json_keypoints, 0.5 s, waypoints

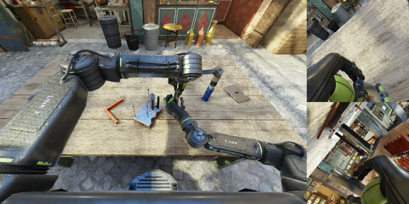R 477 -117 143, 97 -26 0, 26 97 1, 41, tips 15 18 124, 24 75 126, 7 74 125, -10 42 57, -22 41 51. L 486 -123 189, 0 0 -100, -100 0 0, 19, tips 15 -25 124, 23 -58 125, 5 -60 125, -10 -41 58, -21 -40 52. Base. Head 0 50. Camera 100 -2 563, 64 0 -77, 0 -100 0
{"right": {"points": [360.8, -85.9, 142.1, 468.7, -146.9, 142.3, 484.7, -87.8, 142.8], "thumb": [15.5, 17.9, 124.2], "index": [24.0, 74.5, 125.9], "middle": [6.7, 73.7, 125.2], "ring": [-9.5, 41.5, 57.0], "little": [-21.6, 41.2, 51.4]}, "left": {"points": [485.3, -122.7, 309.0, 465.8, -122.8, 189.0, 505.3, -122.8, 189.1], "thumb": [15.2, -24.5, 124.4], "index": [23.5, -57.6, 125.3], "middle": [5.3, -60.4, 125.5], "ring": [-9.9, -41.0, 57.7], "little": [-21.0, -39.9, 52.5]}, "base": [0.0, 0.0, 0.000], "head": [0.001, 0.872]}

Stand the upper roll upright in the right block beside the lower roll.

{"right": {"points": [357.6, -85.8, 141.4, 463.2, -155.0, 141.3, 483.7, -79.4, 141.9], "thumb": [14.8, 9.3, 124.1], "index": [23.9, 83.8, 125.6], "middle": [6.7, 83.3, 125.3], "ring": [-9.5, 40.6, 63.6], "little": [-20.6, 38.0, 57.6]}, "left": {"points": [485.2, -122.7, 311.3, 473.5, -122.9, 191.3, 497.6, -122.9, 191.4], "thumb": [17.3, -48.2, 117.4], "index": [22.0, -46.2, 121.0], "middle": [5.2, -48.6, 120.2], "ring": [-9.9, -42.4, 55.9], "little": [-21.3, -41.6, 50.7]}}
